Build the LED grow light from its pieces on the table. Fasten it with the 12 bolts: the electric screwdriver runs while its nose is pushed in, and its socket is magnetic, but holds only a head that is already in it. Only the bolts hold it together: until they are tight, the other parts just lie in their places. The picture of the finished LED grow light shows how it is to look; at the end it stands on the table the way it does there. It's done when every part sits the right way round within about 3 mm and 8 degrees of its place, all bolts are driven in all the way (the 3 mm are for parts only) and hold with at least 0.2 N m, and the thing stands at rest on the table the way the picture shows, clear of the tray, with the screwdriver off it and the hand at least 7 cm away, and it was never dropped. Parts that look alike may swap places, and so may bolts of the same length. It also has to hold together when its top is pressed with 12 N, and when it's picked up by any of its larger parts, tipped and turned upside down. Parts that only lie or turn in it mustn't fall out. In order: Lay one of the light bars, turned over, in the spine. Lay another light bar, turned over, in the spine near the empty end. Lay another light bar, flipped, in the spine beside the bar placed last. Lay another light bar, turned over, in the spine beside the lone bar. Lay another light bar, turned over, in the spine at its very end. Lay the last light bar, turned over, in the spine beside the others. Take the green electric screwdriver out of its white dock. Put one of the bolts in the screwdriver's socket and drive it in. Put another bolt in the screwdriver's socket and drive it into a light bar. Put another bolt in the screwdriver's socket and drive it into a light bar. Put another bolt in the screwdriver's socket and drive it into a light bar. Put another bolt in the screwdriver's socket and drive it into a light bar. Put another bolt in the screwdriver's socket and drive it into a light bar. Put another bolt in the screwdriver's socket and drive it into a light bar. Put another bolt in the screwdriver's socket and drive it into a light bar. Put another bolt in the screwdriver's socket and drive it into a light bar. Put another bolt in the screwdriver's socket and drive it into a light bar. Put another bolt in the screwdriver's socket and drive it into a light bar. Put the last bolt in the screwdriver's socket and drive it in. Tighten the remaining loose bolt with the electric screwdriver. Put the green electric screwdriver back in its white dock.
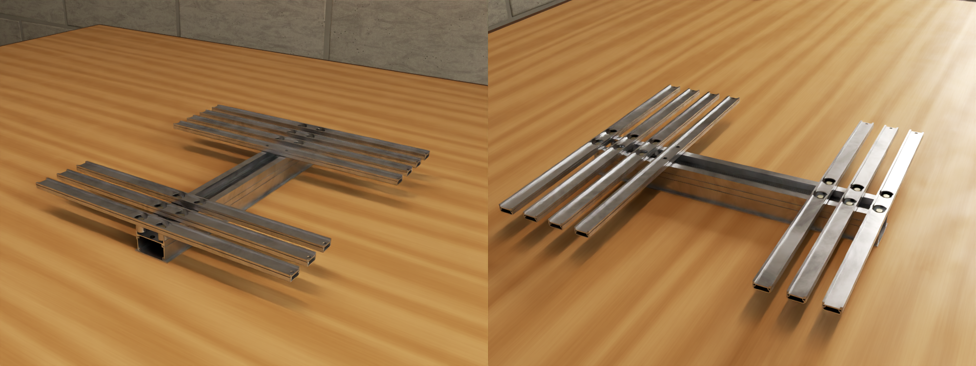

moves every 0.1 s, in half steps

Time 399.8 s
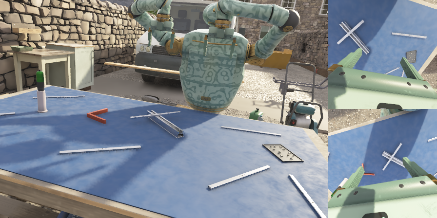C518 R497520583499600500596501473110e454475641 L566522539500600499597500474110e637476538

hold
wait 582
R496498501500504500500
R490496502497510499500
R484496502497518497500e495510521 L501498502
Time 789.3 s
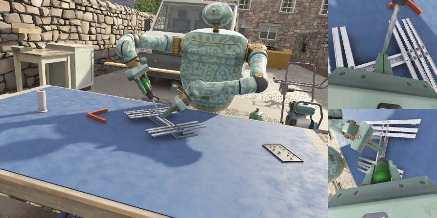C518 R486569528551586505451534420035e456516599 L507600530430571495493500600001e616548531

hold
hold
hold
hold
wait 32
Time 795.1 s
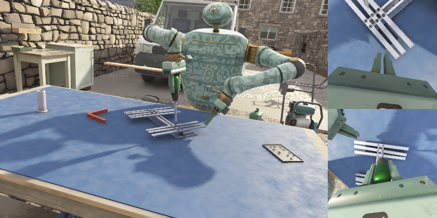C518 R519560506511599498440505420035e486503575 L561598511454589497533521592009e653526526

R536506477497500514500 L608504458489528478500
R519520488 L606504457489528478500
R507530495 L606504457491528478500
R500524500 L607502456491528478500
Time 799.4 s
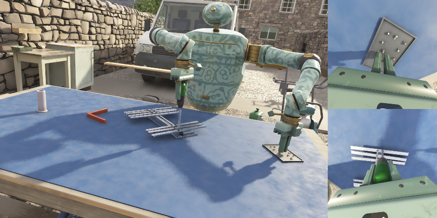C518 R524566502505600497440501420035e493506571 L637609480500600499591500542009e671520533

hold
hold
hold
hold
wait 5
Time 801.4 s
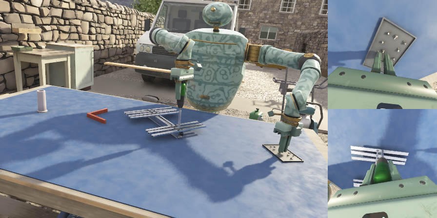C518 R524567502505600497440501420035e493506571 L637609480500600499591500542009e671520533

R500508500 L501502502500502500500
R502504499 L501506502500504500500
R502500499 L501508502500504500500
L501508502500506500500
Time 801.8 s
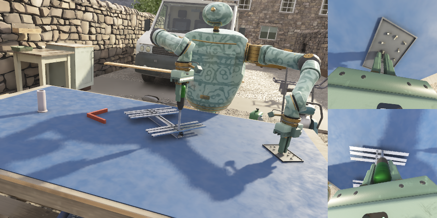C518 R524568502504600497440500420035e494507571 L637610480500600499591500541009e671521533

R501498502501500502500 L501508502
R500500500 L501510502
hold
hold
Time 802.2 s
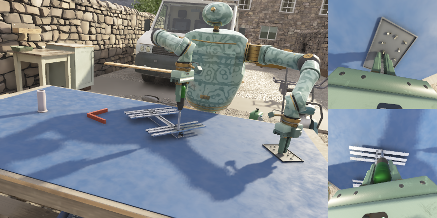C518 R524569502504600498440500420035e495507570 L637610480500600499592500539009e671521533

R502496499501500502500 L501510504502500499503
R503498501 L501510504502500499503
L501510504502502499495
R500498500502500499500
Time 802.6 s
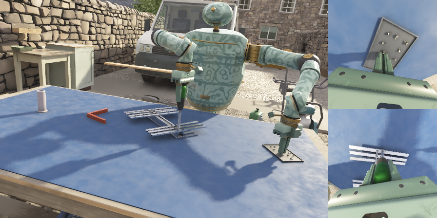C518 R524569502503600498440500420035e496507570 L636610480500600499592501538004e671521533

R500498500 L503508503501500497495
R503500501501500502500
R501500502501500502500 L504510505
hold
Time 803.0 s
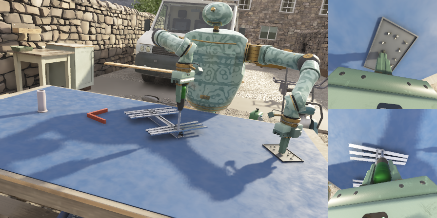C518 R524569502502600499440501420035e496507570 L636610480500600499592500538000e670521533

hold
R499498496503500501500
R500498494
R504500494501500502500 L503510503500500500500
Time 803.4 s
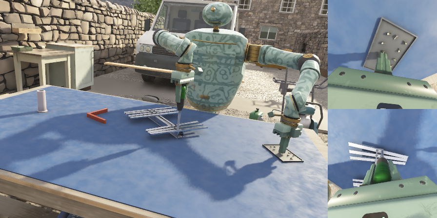C518 R524569502502600500440502420035e498508569 L636610480500600499592500538000e671521533

R506500498
R505498502
L501510502
R500498500503500501500
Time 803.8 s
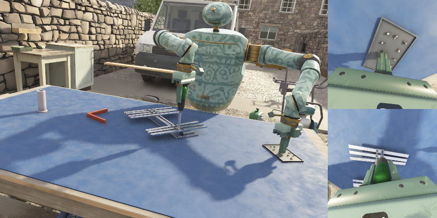C518 R525569502501600500440501420035e498508569 L636610480500600498592501538000e671521533

hold
R502500499
hold
R501500497
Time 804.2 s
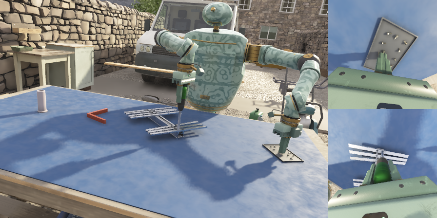C518 R525569501501600501440501420035e500508569 L636610480500600498592501538000e671521533

hold
hold
hold
hold
hold
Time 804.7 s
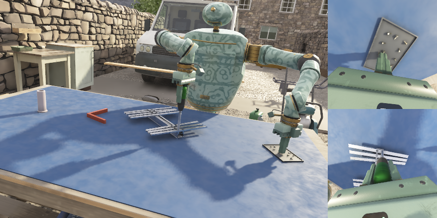C518 R525569501501600501440501420035e500508569 L636610480500600498592501538000e671521533

hold
hold
hold
hold
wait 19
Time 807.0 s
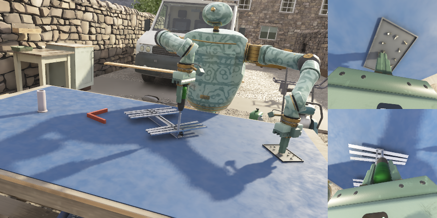C518 R525569501501600501440501420035e500508569 L636610480500600498592501538000e671521533

R500498500 L503506503
R500496500 L503500503
R500494500 L503498503
L501498502502500499514
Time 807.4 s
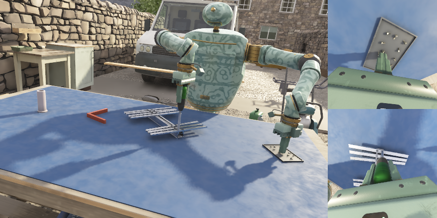C518 R525569501501600501440502420035e500508569 L637610480500600499592500538000e671521533

R503496501 L501498502500500500510
R502500499 L501500502500500500500
R503500501 L501498502
R501498504
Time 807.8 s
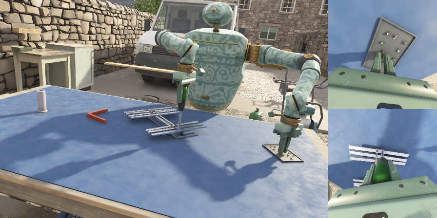C518 R525569501501600501440501420035e500508569 L637610480500600499592500538010e671521533

R500498504 L501494502
R497498503 L501490502
R496498501 L500490500
R497498499 L500492500
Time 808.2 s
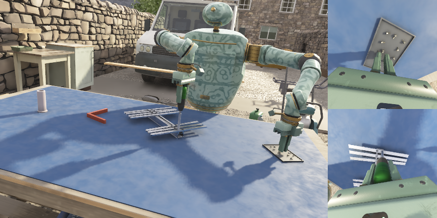C518 R525569501501600501440501420035e499508569 L637608480500600499592500538010e671520533

R499498498
R502498499
R503498501
R501498502
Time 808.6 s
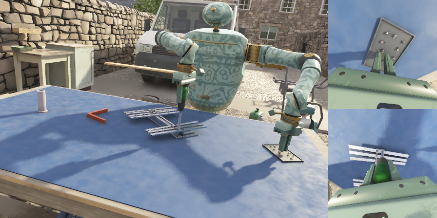C518 R525570501501600501440502420035e501508569 L637608480500600499592500538010e671520533

hold
R501498502
hold
R501498502
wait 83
R501500502 L499498503500496500500
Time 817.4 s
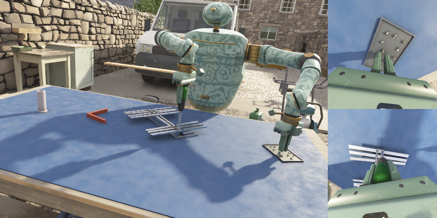C518 R525570501501600501440501420035e500508569 L637608480500600499592500538010e671520533

R499504503 L499498503500492500500
R499506503 L500498504500476500500
R498510501 L499500509500458500500e503494501
L496500512500444500500
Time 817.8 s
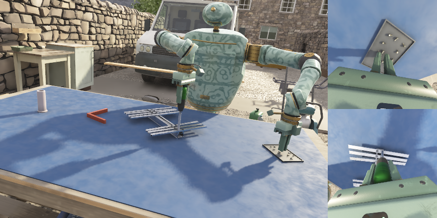C518 R525570501501600501440501420035e500508569 L637608481500600499584500554010e672519534

R501508502 L494500513500432500500
L497500514500426500500
L497500514500424500500
L495500515500426500500
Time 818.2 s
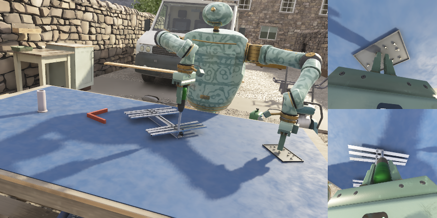C518 R525570501501600501440501420035e500508569 L635608484501600500545500589010e673519535

L495502515500426500500
L495502515500426500500
R499508503 L495500515500426500500
L496498512500432500500
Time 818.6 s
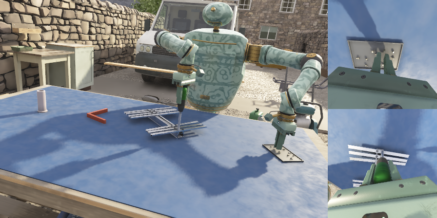C518 R525570501501600501440501420035e499508569 L634608487501600500498500600010e675520536

L498500511500440500500
R500504500 L499500509500456500500
R500500500 L500500504500476500500
R500498500 L499498503500490500500
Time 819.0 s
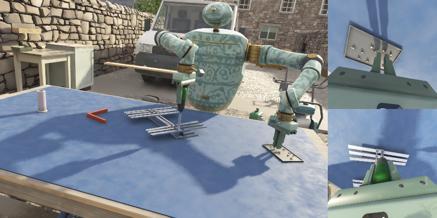C518 R525570501501600501440501420035e500508569 L633608489501600501459500591010e676521536

hold
hold
L500500500
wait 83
L501502502
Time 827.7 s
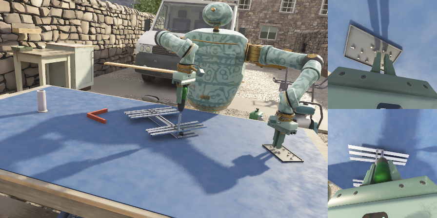C518 R525570501501600501440501420035e500508569 L633608489501600501458500591010e676521536

L501506502
L500508500
L500510500
L498508501
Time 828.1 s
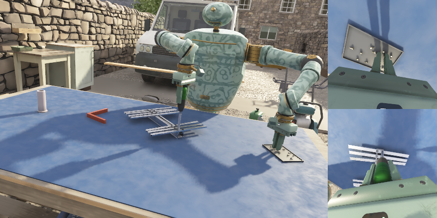C518 R525570501501600501440501420035e500508569 L633610489501600501458500591010e676522536

L498506501
hold
hold
L501500502500500500503
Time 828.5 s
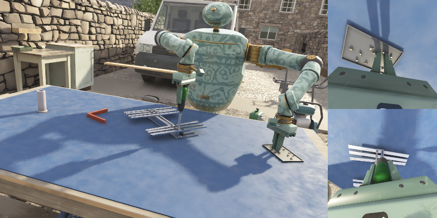C518 R525570501501600501440501420035e500508569 L633611489501600501458500591010e676522536

hold
L500498500500500500495
L500498500
hold
